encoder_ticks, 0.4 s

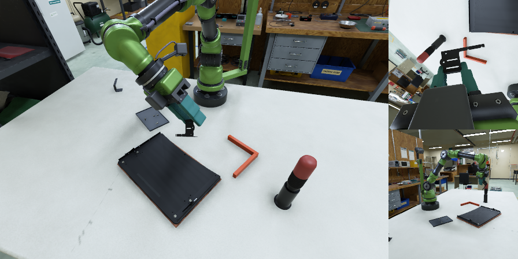R joints 39 31 -23 74 10 113 -35, 375 -287 255, 40 47 -78, -79 -26 -56, 32. Camera 678 -441 542, -65 33 -69, 47 88 -2
2491,2403,1791,2889,2161,3334,1644,32

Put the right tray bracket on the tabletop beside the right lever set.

2561,2446,1714,2917,2247,3343,1811,26
